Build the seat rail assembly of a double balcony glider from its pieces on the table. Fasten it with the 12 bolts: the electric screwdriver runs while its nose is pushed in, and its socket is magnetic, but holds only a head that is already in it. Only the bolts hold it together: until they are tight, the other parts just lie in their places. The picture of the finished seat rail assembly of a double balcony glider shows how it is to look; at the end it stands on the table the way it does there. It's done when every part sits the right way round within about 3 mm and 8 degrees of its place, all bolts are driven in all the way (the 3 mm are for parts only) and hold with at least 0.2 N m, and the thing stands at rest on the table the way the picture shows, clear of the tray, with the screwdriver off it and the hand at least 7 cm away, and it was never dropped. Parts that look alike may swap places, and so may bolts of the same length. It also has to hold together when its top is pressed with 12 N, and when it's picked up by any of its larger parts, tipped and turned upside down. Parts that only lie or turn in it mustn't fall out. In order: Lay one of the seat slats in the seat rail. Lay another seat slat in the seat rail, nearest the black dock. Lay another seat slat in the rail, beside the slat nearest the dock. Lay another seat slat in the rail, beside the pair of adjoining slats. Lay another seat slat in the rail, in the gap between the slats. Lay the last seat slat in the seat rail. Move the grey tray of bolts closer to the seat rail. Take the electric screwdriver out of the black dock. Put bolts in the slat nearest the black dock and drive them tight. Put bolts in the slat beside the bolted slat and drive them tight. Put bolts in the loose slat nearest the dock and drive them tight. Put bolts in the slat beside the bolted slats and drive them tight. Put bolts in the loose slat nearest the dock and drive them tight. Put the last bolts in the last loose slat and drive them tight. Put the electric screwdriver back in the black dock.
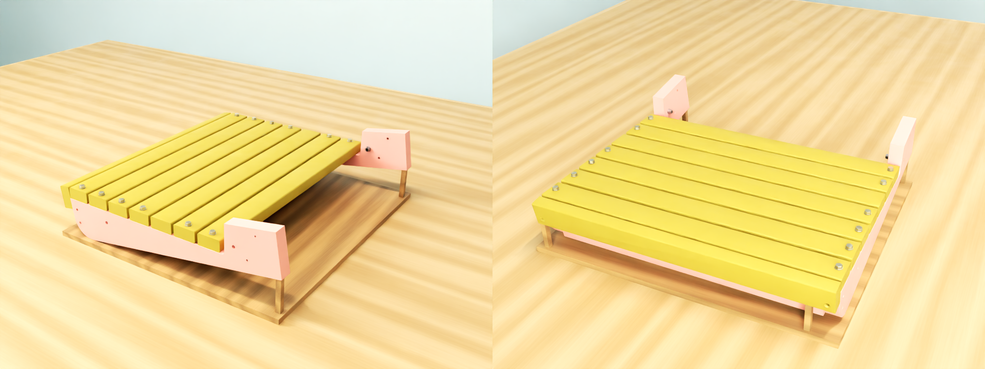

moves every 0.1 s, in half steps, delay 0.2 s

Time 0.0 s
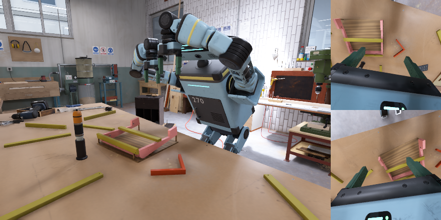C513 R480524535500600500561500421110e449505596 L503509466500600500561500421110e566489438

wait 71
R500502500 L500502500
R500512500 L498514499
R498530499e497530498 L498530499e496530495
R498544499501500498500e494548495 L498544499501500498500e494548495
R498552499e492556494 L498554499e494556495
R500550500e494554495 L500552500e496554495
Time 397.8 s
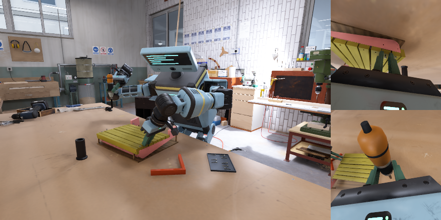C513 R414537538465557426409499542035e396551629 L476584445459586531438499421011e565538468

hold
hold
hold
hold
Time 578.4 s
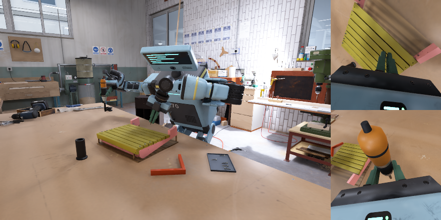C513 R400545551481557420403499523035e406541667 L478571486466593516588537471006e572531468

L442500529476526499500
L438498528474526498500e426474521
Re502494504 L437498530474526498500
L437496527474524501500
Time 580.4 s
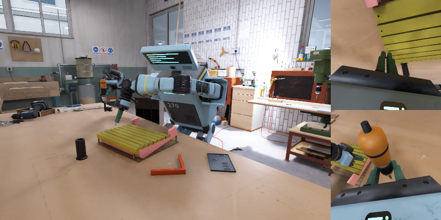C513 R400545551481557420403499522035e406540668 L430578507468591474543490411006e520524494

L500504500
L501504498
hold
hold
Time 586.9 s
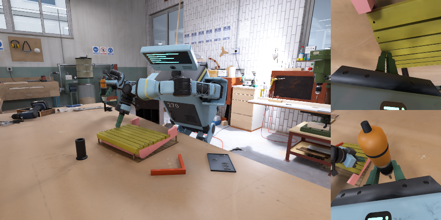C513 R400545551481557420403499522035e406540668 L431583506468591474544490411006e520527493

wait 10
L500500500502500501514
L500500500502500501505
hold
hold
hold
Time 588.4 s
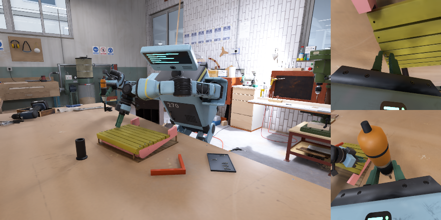C513 R400545551481557420403499522035e406540668 L431583506467591474544490411011e521527492

hold
hold
hold
hold
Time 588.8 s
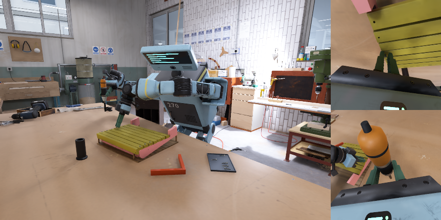C513 R400545551481557420403499522035e406540668 L431583506467591474544490411011e521527492

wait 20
L501494498
L501482498
L507470498502498501505
L524466488509490502500
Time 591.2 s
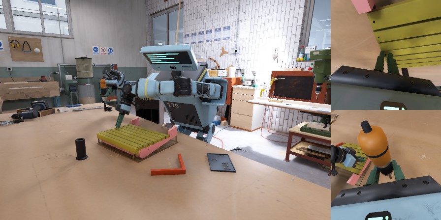C513 R400545551481557420403499522035e406540668 L431583506467591474544490411011e521526492

L543468477516482502500
L557472465520476503497
L563478460525474504500
L564482459528472503500
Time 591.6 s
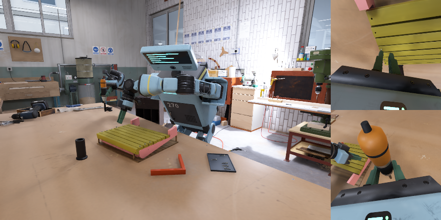C513 R400545551481557420403499522035e406540668 L437576502468592479552498415016e529523486

L564488459528472503500
L564492459526474502500
L565494461526474502500
L565496464526472502500
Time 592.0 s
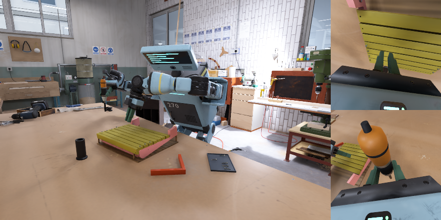C513 R400545551481557420403499522035e406540668 L451572493468594491568516429013e545525476

L565496464526472505500
L564496463525472504500e578512477
L564498463526472502500
L562500462528474503500
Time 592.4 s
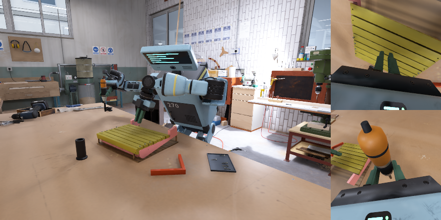C513 R400545551481557420403499522035e406541668 L466571485466594502580531449013e562529469

L560500461526474505500
L563504460526472502500
L563502460526472502500e577514498
Re504492505 L563502460525472504500
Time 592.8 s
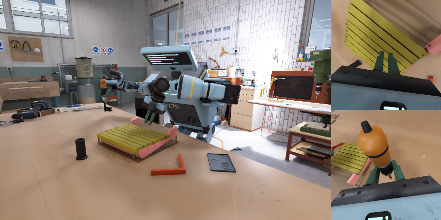C513 R400545551481557420403499522035e406541667 L479571477461591513587541473013e579533467

L564500459525474504500
L566498460526474505500
L566506460528472503500
L560502458528472503500
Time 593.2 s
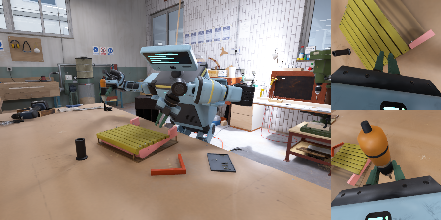C513 R400545551481557420403499522035e406540668 L493571468455587522589546500013e595536469

L558506461526474502500
L559504459525472504500
L562504459525472504500
L563506457528472503500
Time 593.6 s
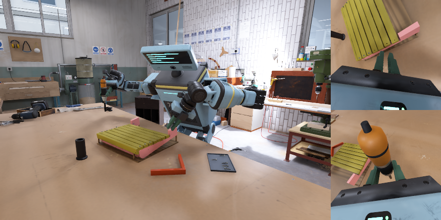C513 R400545551481557420403499522035e406540668 L507572460447580528585546528013e608539472

L560506458526474505500
L560506458525474504500
L563508460526472502500
L563512460526472502500
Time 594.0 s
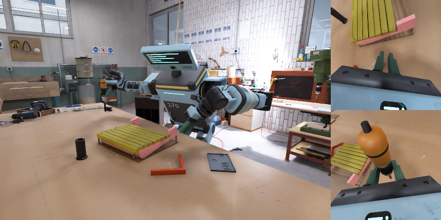C513 R400545551481557420403499522035e406540668 L520573450438572531574540553013e619542477

L563514460525472504500
L564514459526472505500
L564516456526474505500
L564520456525474504500
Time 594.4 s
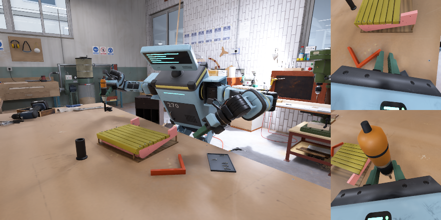C513 R400545551481557420403499522035e406540668 L534576441430564531560529575013e626543481

L562522459525472504500
L562528459526472502500
L561536456525474504500
L553546457522476504500
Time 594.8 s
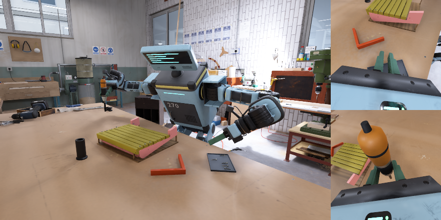C513 R400545551481557420403499522035e406540668 L548580432422556527542515590013e630544484

L543552467519480502500
L526548482512488501500
L513536493504494501500e495504496
L505520496
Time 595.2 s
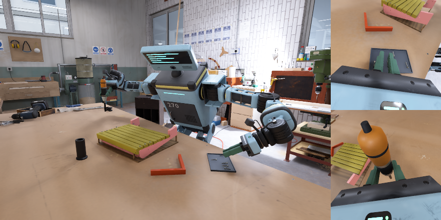C513 R400545551481557420403499522035e406540668 L559590424416550522526501596013e629548484

L501504498500498500500
hold
hold
hold
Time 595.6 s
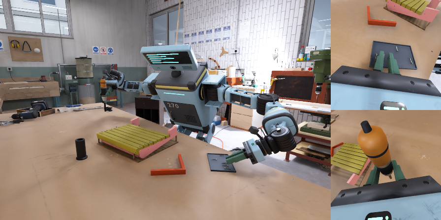C513 R400545551481557420403499522035e406540667 L560594424416549521524500597013e628548483

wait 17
L501502498
L501506496501500498500
L499510494
L500512497
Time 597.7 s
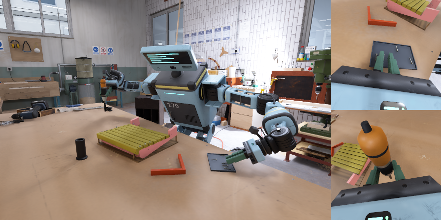C513 R400545551481557420403499522035e406540668 L560594423416550521524499597013e628548483

L500512500
L500510500
L500508500
L500508500
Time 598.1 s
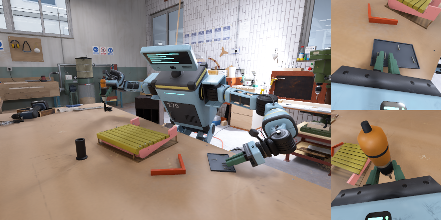C513 R400545551481557420403499522035e406540668 L560597423416550521524499597013e627549482

L500506500
L500506500
L500506500
L500500500
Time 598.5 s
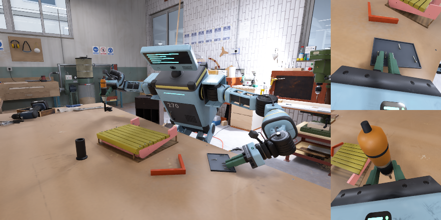C513 R400545551481557420403499522035e406540667 L560598423416550521524499597013e627549482

hold
hold
L502500501
hold
hold
